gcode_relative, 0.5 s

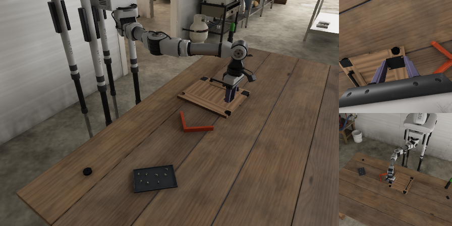R 925 -89 99, 0 0 -100, -7 -100 0, 45. Base. Camera 1184 -980 672, -44 67 -60, 83 56 0

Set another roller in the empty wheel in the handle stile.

G91 G1 X-0.7 Y-3.2 Z-38.5 A-0.4 B-4.3 C0.0 S38.9
